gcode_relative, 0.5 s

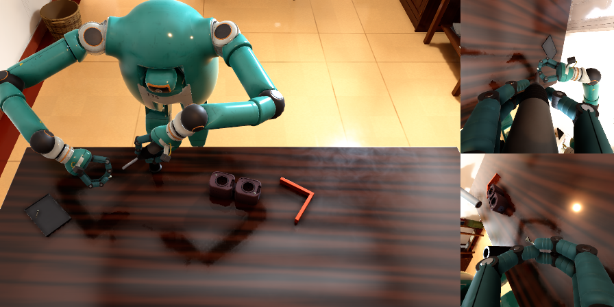R 498 -154 875, 6 71 -71, 61 -59 -53, 0, tips 0 -5 128, 12 4 130, -12 4 130. L 517 -5 1031, -5 -69 -72, 3 -72 69, 24, tips 0 20 145, 12 -20 147, -12 -23 147. Base. Camera 1255 255 1935, -64 0 -77, -1 100 1

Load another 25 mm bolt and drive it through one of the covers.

T1 G91 G1 X-0.1 Y-5.3 Z-5.6 A-0.8 B0.8 C-0.9 S0.1
T2 G91 G1 X-1.2 Y-22.4 Z-21.1 A-0.2 B-6.5 C-6.6 S8.7
